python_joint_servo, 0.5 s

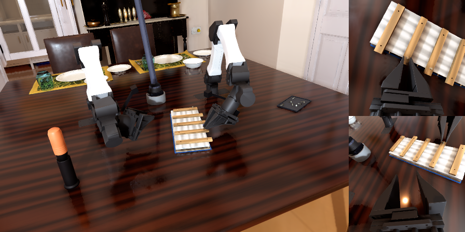R joints 2 28 106 75 35 57, 326 -128 99, -31 81 -50, 94 35 -2, 45. L joints 13 27 104 41 54 104, 417 76 42, -2 -60 -80, -100 4 0, 14. Camera 1188 -324 542, -84 29 -46, 36 93 -7
right.servo_j([0.041, 0.488, 1.852, 1.303, 0.609, 1.003])
right.gripper.move(0.045)
left.servo_j([0.234, 0.466, 1.823, 0.709, 0.942, 1.808])
left.gripper.move(0.014)

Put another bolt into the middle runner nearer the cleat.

left.servo_j([0.179, 0.440, 1.724, 0.852, 0.964, 1.757])
